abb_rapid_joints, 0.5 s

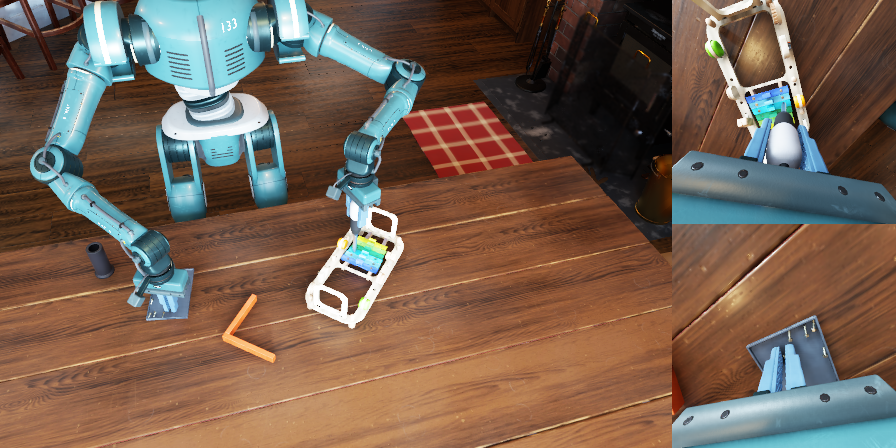R joints 52 30 -71 74 59 -79 64, 502 -187 15, 0 0 -100, -38 -92 0, 7. L joints 60 54 -67 100 73 -91 -30, 459 282 161, 0 0 -100, -95 -31 0, 34. Torso joints 441. Base. Camera 1309 -23 1074, -66 20 -72, 26 96 2
T_ROB_R: MoveAbsJ [51.6,29.9,-71.0,73.9,59.1,-79.3,63.8], vmax, fine, tool0;
T_ROB_R: g_MoveTo 6.5;
T_ROB_L: MoveAbsJ [60.2,54.2,-66.5,100.2,73.0,-91.4,-29.7], vmax, fine, tool0;
T_ROB_L: g_MoveTo 34.3;
Set_torso [441.4];
Set_base [0.0,0.0,0.0];

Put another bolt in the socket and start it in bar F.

T_ROB_R: MoveAbsJ [51.7,29.8,-71.0,73.9,59.1,-79.5,63.7], vmax, fine, tool0;
T_ROB_R: g_MoveTo 0.0;
T_ROB_L: MoveAbsJ [59.7,54.2,-66.8,100.0,72.5,-90.7,-29.8], vmax, fine, tool0;
T_ROB_L: g_MoveTo 0.0;
Set_base [-0.1,-0.2,0.0];
